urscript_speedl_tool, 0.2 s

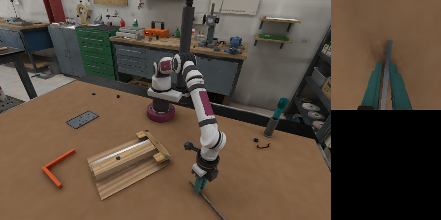R 147 572 356, 0 100 0, 82 0 57, 14. Camera 599, 2 55 83, 100 -4 0

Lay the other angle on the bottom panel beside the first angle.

speedl(in_tool([-0.004, -0.006, 0.020, 0.00, 0.00, 0.00]), a=5)
rq_move(211)
